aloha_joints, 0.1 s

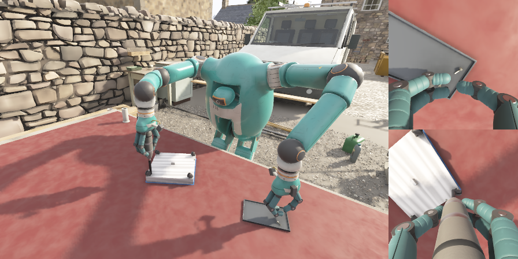R joints 100 25 -65 47 80 -91 38, 628 -57 906, 2 -1 -100, 100 7 2, 24, tips 0 -21 145, 12 21 146, -12 20 146. L joints 102 77 -118 88 -79 53 165, 487 440 787, -1 9 -100, -75 66 7, 8, tips 0 13 129, 12 -12 131, -12 -12 131. Torso joints 447. Base. Camera 1048 486 1312, -72 -55 -43, -61 79 2
[1.785, 1.349, -2.067, 1.536, -1.380, 0.926, 2.884, 0.07, 0.000, 0.013, 0.129, 0.012, -0.012, 0.131, -0.012, -0.012, 0.131, 1.747, 0.442, -1.142, 0.824, 1.404, -1.594, 0.659, 0.19, 0.000, -0.021, 0.145, 0.012, 0.021, 0.146, -0.012, 0.020, 0.146, 0.447, 0.000, 0.000, 0.000]

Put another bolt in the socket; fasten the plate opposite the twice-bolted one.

[1.786, 1.350, -2.067, 1.536, -1.380, 0.926, 2.884, 0.06, 0.000, 0.013, 0.129, 0.012, -0.012, 0.130, -0.012, -0.012, 0.130, 1.749, 0.440, -1.142, 0.824, 1.402, -1.604, 0.689, 0.08, 0.000, 0.000, 0.136, 0.012, 0.000, 0.138, -0.012, 0.007, 0.141, 0.447, 0.000, 0.000, 0.000]
